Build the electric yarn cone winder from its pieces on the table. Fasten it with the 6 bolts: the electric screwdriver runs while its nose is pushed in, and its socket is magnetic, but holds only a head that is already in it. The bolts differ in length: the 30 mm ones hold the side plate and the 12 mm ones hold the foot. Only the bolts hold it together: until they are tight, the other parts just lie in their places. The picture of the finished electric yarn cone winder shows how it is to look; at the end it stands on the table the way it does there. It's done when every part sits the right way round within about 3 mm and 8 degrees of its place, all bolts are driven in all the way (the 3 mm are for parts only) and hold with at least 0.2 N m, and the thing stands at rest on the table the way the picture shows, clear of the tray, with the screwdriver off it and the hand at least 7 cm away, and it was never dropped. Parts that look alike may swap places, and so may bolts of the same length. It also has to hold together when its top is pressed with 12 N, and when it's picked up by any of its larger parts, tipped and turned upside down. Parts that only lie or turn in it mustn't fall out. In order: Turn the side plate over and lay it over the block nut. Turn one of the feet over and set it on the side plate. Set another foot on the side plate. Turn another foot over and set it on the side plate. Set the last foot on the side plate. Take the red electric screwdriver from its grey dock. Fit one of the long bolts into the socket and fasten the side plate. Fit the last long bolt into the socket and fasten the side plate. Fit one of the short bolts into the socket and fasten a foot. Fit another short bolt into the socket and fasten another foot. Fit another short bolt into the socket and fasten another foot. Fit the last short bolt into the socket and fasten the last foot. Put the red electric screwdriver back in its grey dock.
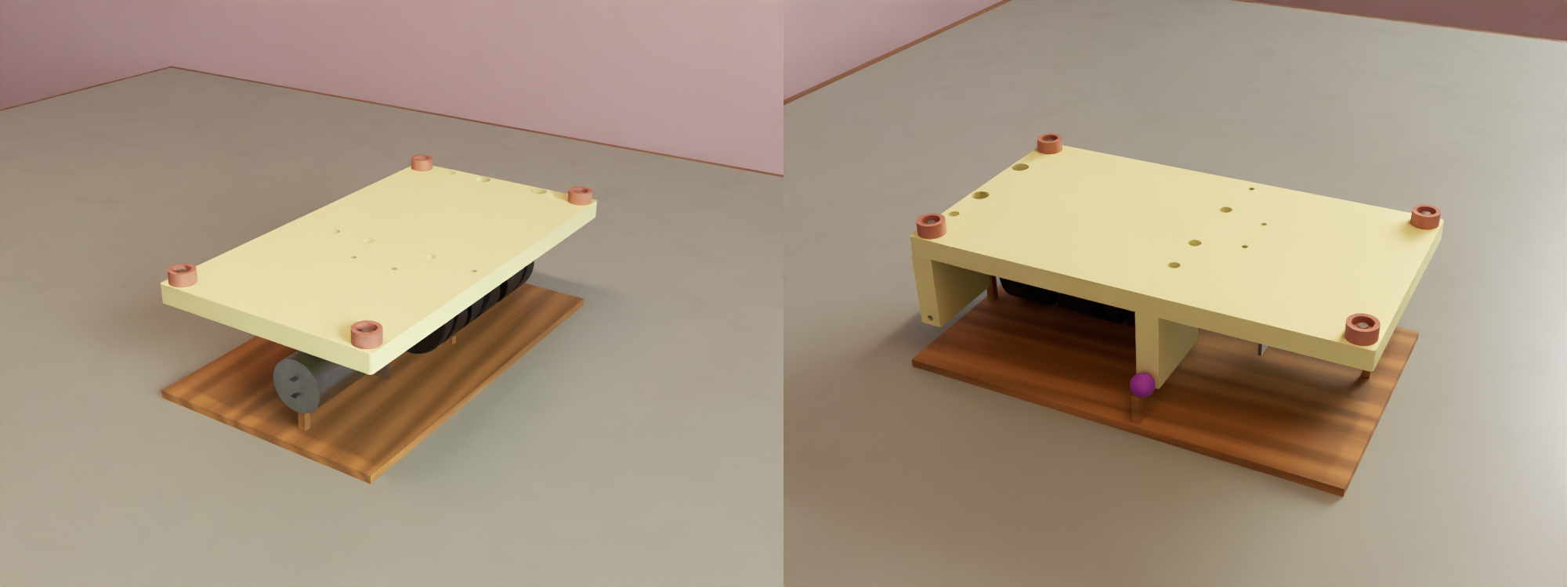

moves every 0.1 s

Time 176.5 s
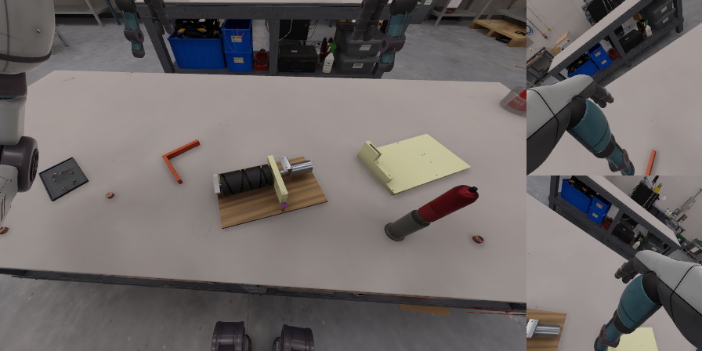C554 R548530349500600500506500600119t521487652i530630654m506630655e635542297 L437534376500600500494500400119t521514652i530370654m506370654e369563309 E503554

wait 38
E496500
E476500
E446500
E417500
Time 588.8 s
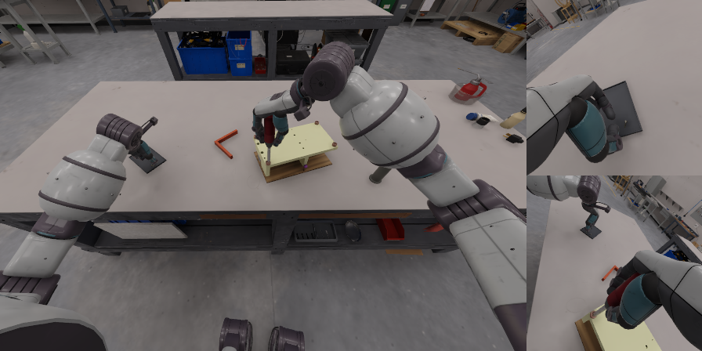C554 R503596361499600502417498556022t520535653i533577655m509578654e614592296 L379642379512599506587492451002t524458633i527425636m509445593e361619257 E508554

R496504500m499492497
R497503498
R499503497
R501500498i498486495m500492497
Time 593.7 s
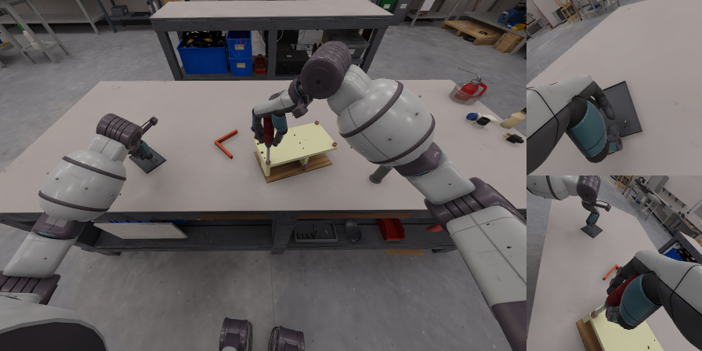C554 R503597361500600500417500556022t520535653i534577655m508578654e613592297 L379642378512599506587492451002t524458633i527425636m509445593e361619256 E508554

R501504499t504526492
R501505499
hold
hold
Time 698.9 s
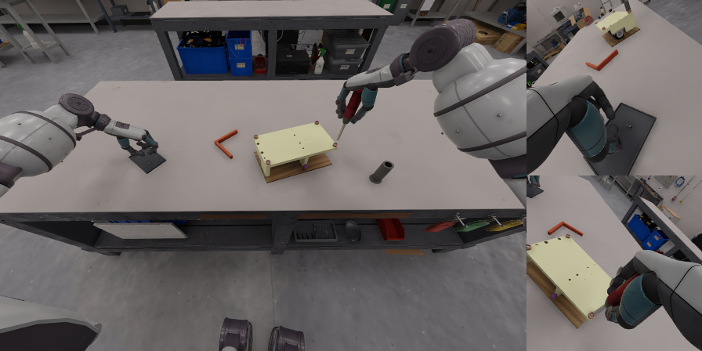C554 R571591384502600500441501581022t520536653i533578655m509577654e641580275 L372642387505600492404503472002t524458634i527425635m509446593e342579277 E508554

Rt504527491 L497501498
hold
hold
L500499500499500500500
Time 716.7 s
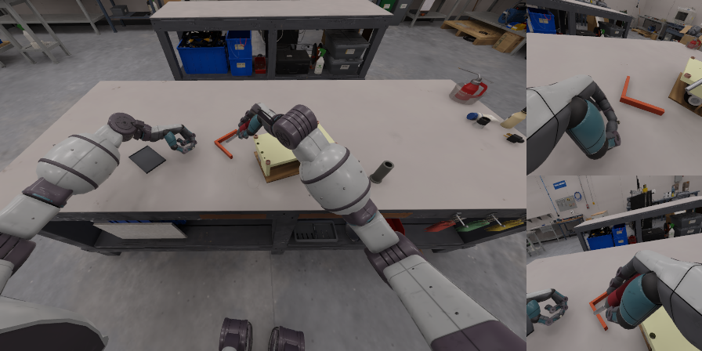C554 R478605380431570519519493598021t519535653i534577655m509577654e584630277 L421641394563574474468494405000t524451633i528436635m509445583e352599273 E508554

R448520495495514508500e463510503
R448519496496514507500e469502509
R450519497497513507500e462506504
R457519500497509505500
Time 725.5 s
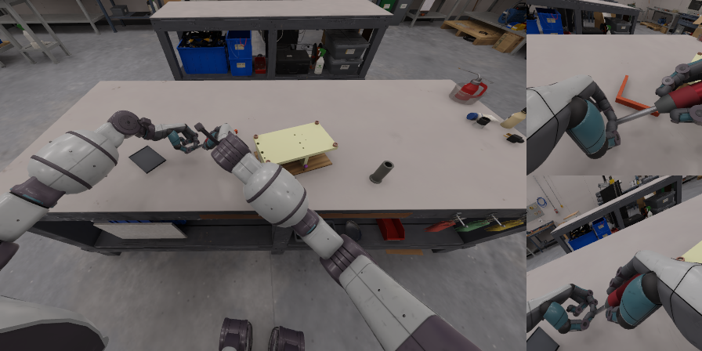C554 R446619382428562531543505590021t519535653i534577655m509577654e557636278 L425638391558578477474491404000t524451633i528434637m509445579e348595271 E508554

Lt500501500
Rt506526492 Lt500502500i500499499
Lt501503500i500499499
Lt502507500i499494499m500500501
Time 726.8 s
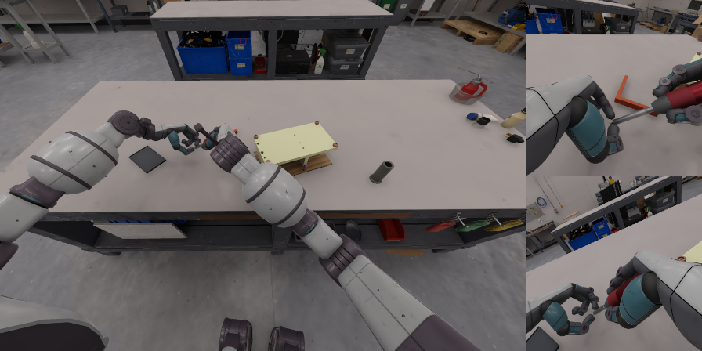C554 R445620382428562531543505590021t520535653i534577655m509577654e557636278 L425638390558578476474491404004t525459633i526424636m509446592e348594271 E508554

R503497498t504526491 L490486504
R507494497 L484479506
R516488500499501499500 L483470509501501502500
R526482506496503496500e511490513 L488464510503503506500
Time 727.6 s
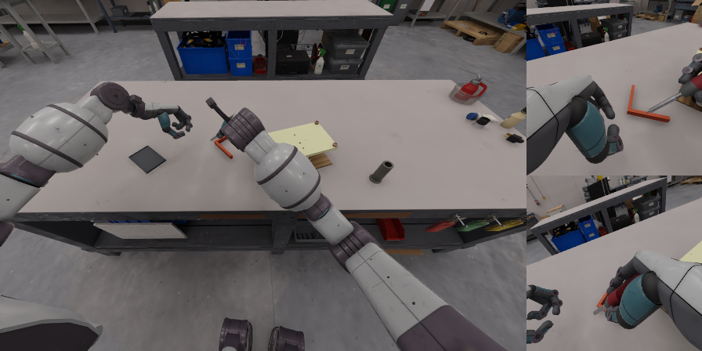C554 R464609388437571531551509586021t520535653i534577655m509577654e562629287 L418624399542588479468493406004t525459633i526424636m509446593e348587280 E508554

R540474524492506490500e526458540 L501507506
R542473523493504489500e535451541 L500503502501500502500
R544476521493501489500e540450535
R547478521494498489500e542452527
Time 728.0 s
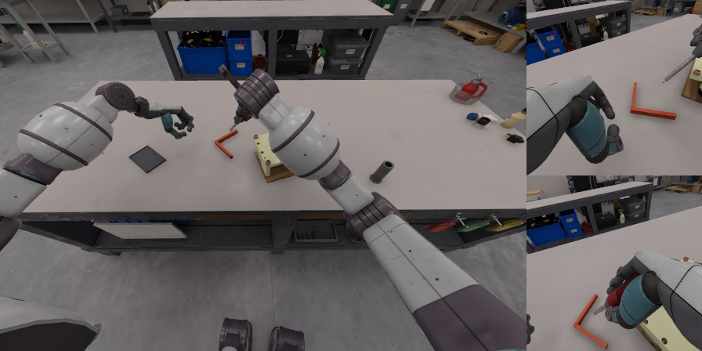C554 R481600397449582526557510582021t520535653i534577655m509577654e575611302 L418626401538590480466493406004t525459633i526424636m509446593e349588281 E508554

R550481520495496489500
R550482519496493489500e533468510
R549484518497490489500
R550485518498487488500
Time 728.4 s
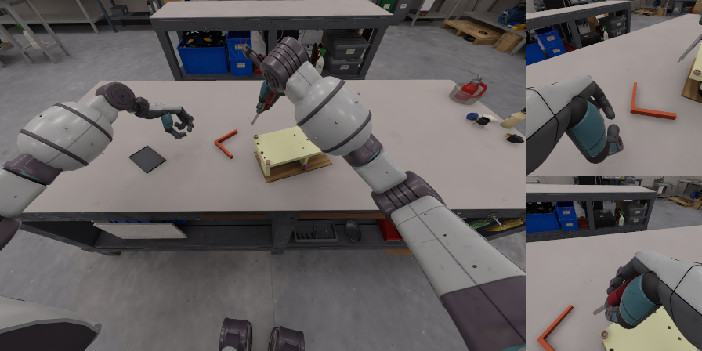C554 R501594404460590517551506586021t520535653i534577655m509577654e589598307 L418626401538590480467494406004t525459633i526424636m509446593e349588281 E508554

R551489518498485488500t504526492e535473500
R551491518498483488500
R550492517499482489500
R549491515499480489500
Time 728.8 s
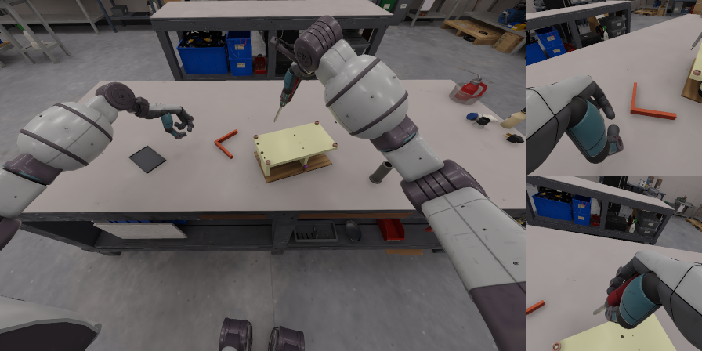C554 R522591411473596507530502595021t520535653i534577655m509577654e602587307 L418626401538590480467494406004t525459633i526424636m509446593e349588281 E508554

R549490513500479488500e530476494
R549490513500479488500
R550494513500479489500
R550495514499479489500
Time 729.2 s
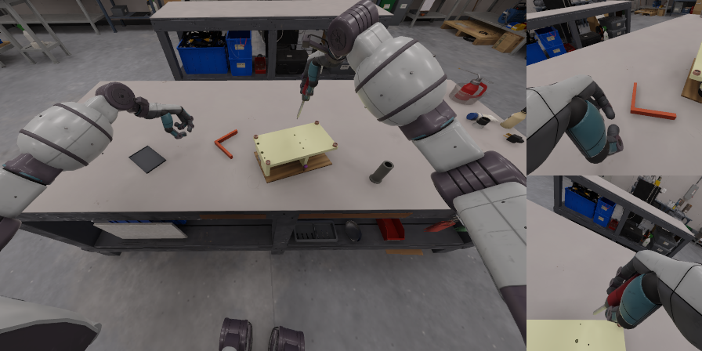C554 R542588416488599500501500600021t520535653i534577655m509577654e612578305 L418626401538590480467494406004t525459633i526424636m509446593e349588281 E508554

R546500512499481490500
R537506509500485492500e515489494
R524512504500491495500
R511511501500496498500
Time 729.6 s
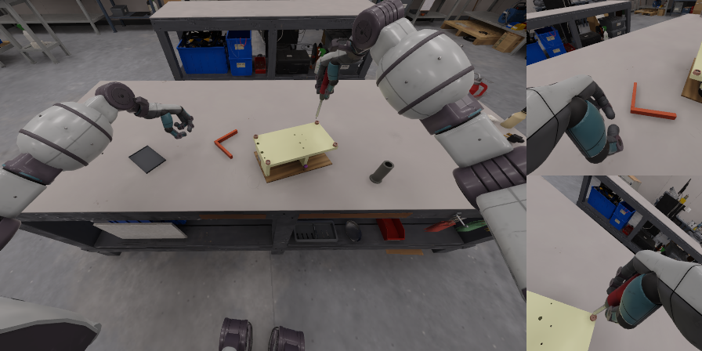C554 R558590419500600498480502598021t520535653i534577655m509577654e618573302 L418626401538590480467493406004t525459633i526424636m509446593e349588281 E508554

R502508500
hold
hold
Rt503526492
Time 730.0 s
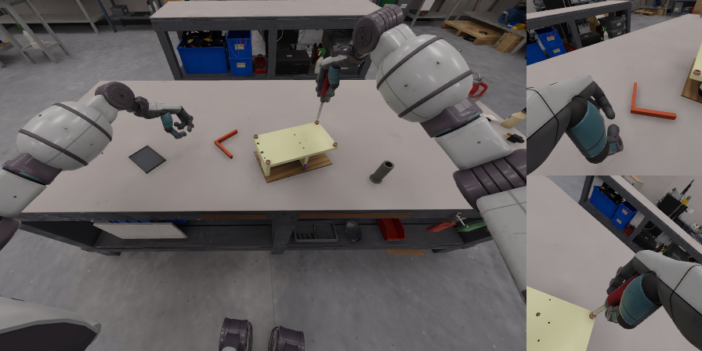C554 R559593420501600498479502598021t520535653i534577655m509577654e619574302 L418626401538590480467494406004t525459633i526424636m509446593e349588281 E508554

hold
hold
hold
hold
hold
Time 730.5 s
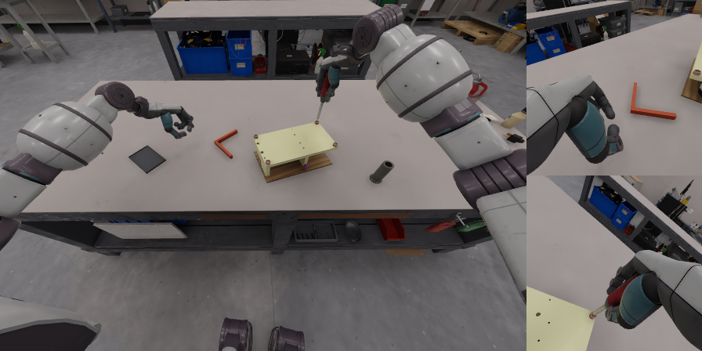C554 R559593420501600498479502598021t520535653i534577655m509577654e618574302 L418626401538590480467493406004t525459633i526424636m509446593e349588281 E508554

hold
hold
hold
hold
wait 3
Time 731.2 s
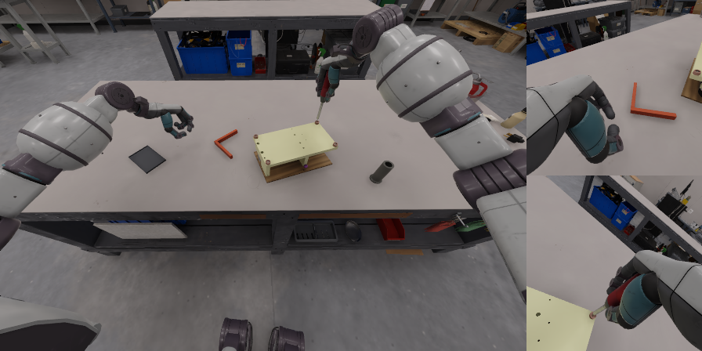C554 R559593420501600498479502598021t520535653i534577655m509577654e618574302 L418626401538590480467494406004t525459633i526424636m509446593e349588281 E508554

hold
hold
hold
R500500500501500499500
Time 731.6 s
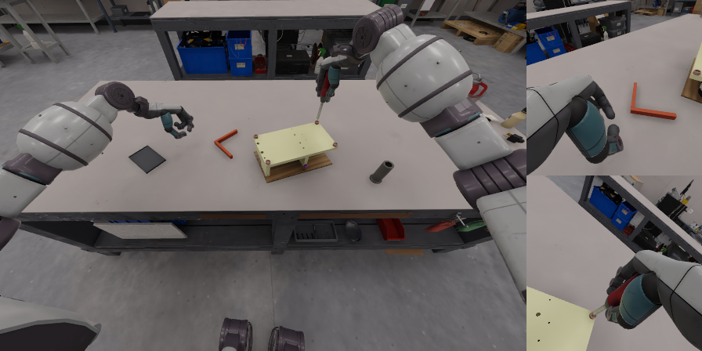C554 R559593420501600498479502598021t520535653i534577655m509577654e618574302 L418626401538590480467494406004t525459633i526424636m509446593e349588281 E508554

R500502500
R500504500
R500504499501500500500
R500505499
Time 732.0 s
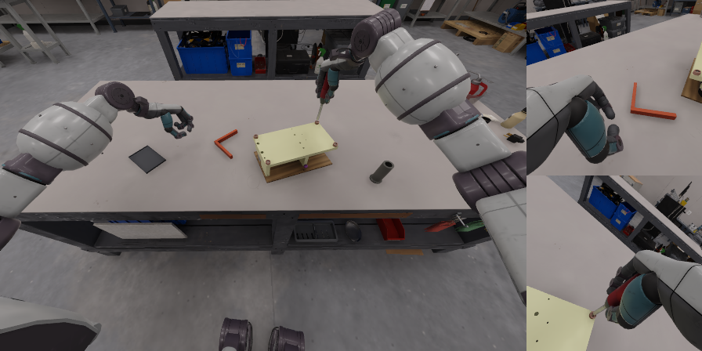C554 R559595420502600499479501598021t520535653i534577655m509577654e619575301 L418626401538590480467493406004t525459633i526424636m509446593e349588281 E508554

R500505499
R500504499
R500505499
R500506500
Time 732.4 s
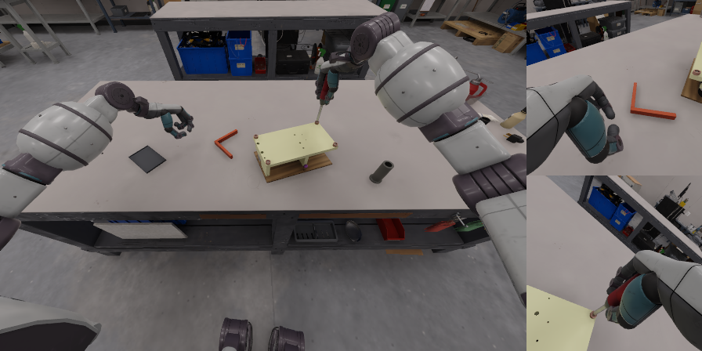C554 R559596420501600500479500598021t520535653i534577655m509577654e619576301 L418626401538590480467494406004t525459633i526424636m509446593e349588282 E508554

R500506500
R500506500
hold
R500505501
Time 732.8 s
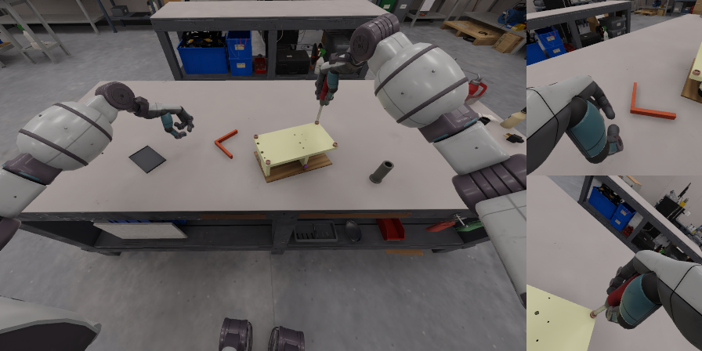C554 R559596420501600500479500598021t520535653i534577655m509577654e619577301 L418626401538590480467494406004t525459633i526424636m509446593e349588282 E508554

hold
hold
R500505501
R500505500
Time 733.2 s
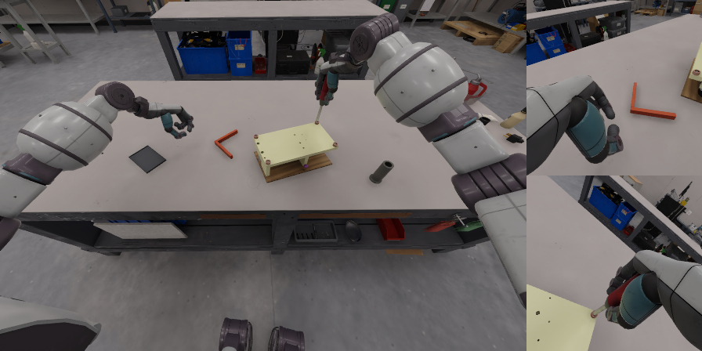C554 R559596420501600499479501598021t520535653i534577655m509577654e619576301 L418626401538590480467494406004t525459633i526424636m509446593e349588282 E508554

R500505499
R501505499
hold
R501504501
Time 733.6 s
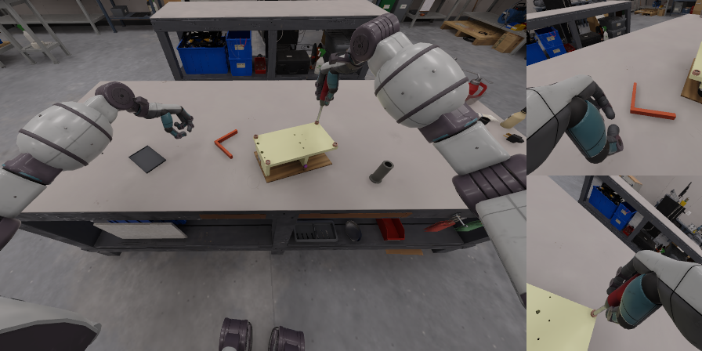C554 R559596419502600499479501598021t519535653i534577655m509577654e619577301 L418625401538590480467494406004t525459633i526424636m509446593e349588282 E508554

R501504502
R501504503
hold
R500501501t505526492
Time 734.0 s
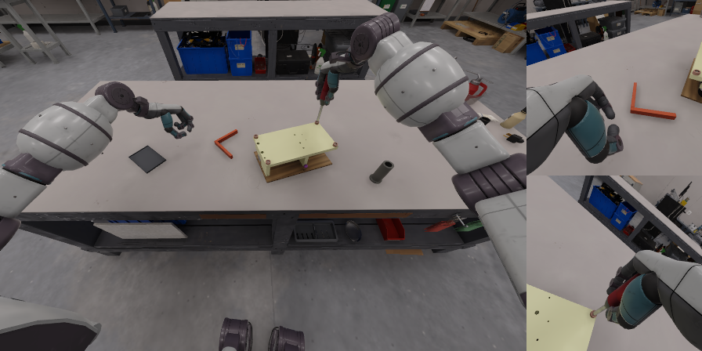C554 R559596420501600499479501598021t519535653i534577655m509577654e619576301 L418626401538590480467494406004t525459633i526424636m509446593e349588282 E508554

R499499500
R499497500
hold
hold
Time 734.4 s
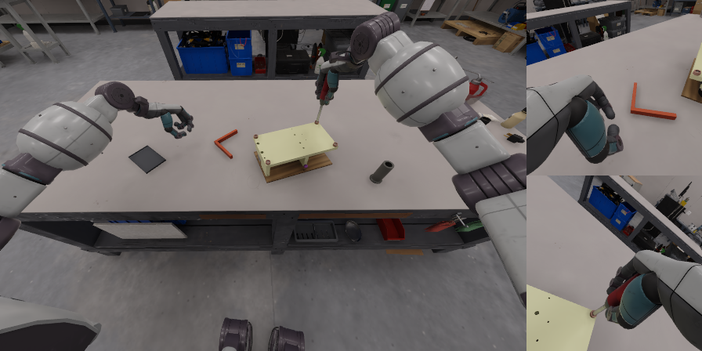C554 R559596419501600499479501598021t520535653i534577655m509577654e619576300 L418626401538590480467494406004t525459633i526424636m509446593e349588281 E508554

hold
hold
R500499500
hold
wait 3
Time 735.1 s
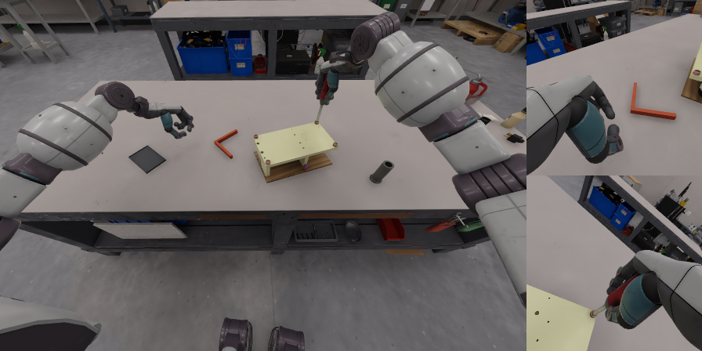C554 R559596419501600499479501598021t520535653i534577655m509577654e619576300 L418626401538590480467494406004t525459633i526424636m509446593e349588281 E508554

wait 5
R500501499t504527492
R501503499
R501505499
R500504500i497485495
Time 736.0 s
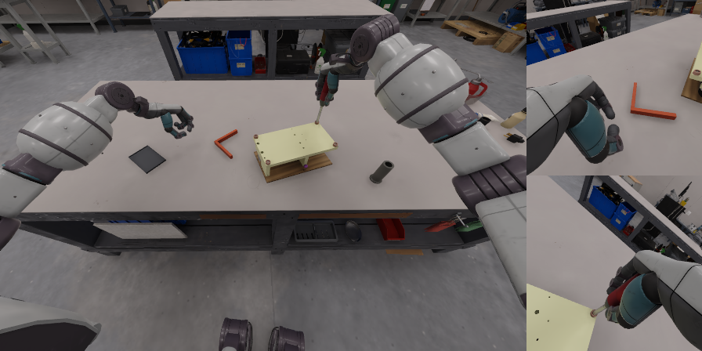C554 R559597419501600499479501598021t520535653i534577655m509577654e619577300 L418626401538590480467494406004t525459633i526424636m509446593e349588281 E508554

R499504500
R499506500
R500507500
R500507500
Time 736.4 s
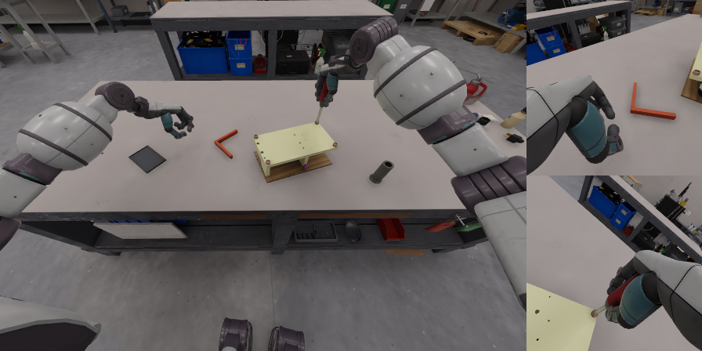C554 R559598419502600500479501598021t520535653i533577655m509577654e619577300 L418626401538590480467494406004t525459633i526424636m509446593e349588282 E508554

hold
hold
hold
hold
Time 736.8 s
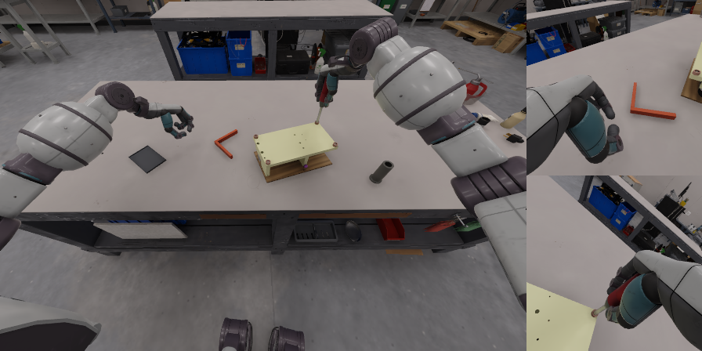C554 R559598419502600500479501598021t520535653i533577655m509577654e619578300 L418626401538590480467494406004t525459633i526424636m509446593e349588282 E508554

hold
hold
R500506500
hold
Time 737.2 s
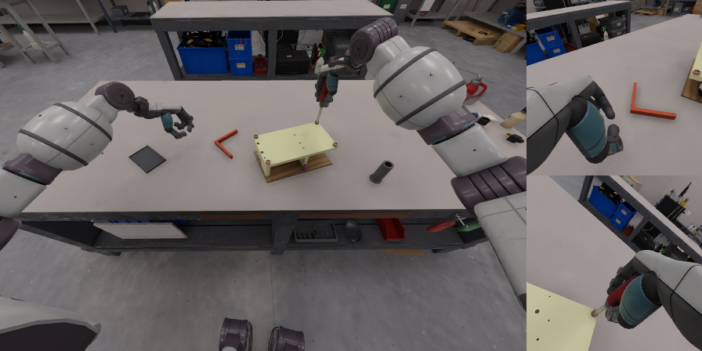C554 R559598419502600500479501598021t520535653i533577655m509577654e619578300 L418626401538590480467494406004t525459633i526424636m509446593e349588282 E508554

hold
R501505499i498486495
hold
R501506500t504526491
